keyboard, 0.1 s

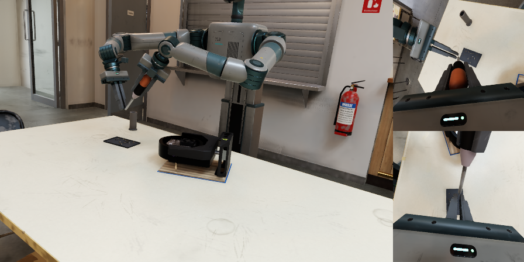R -316 296 1437, 34 90 -26, -61 0 -80, 7. L -236 208 1373, -51 76 40, 85 51 11, 35. Base. Camera 475, 2 26 97, 100 -8 0

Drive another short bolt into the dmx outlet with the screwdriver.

R> a1 f2 i1 e1 z5 L> d3 r4 s2 x10
